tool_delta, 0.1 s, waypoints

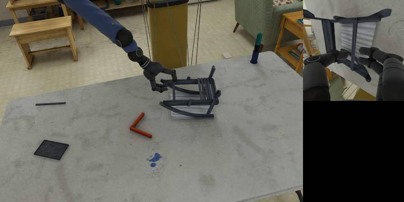R 38 885 1114, 63 78 -3, -78 63 3, 27, tips 0 -26 159, 15 23 160, -15 24 160. Base. Camera 1038, -5 66 75, 100 7 0

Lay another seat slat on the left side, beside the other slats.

R500493503472500500499t500500500i500500500m500500500 B500500500
